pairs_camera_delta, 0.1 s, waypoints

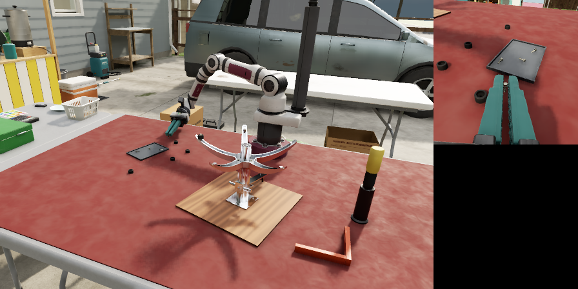R -212 -51 1387, -31 64 -71, -95 -13 29, 6. Camera 557, 3 -92 -40

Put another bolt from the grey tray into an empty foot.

position x=+12 y=+2 z=-2 rotation rx=+0.1 ry=+0.5 rz=-0.7 grip=-6
